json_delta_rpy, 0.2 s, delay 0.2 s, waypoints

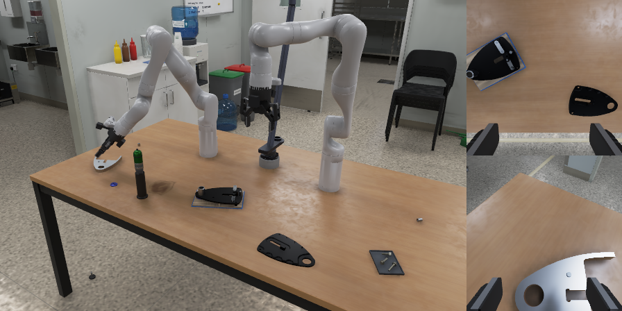R 475 -655 98, 36 -60 -71, -85 -53 1, 80. L 428 169 372, 0 0 -100, 0 100 0, 85. Camera 1561 783 844, -77 -49 -42, -54 84 0

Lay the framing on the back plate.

{"right": {"position": {"x": 0.5, "y": -0.1, "z": -6.5}, "rotation": {"roll": 0.1, "pitch": 0.2, "yaw": 0.2}}, "left": {"position": {"x": 0.0, "y": -0.3, "z": 0.0}}}
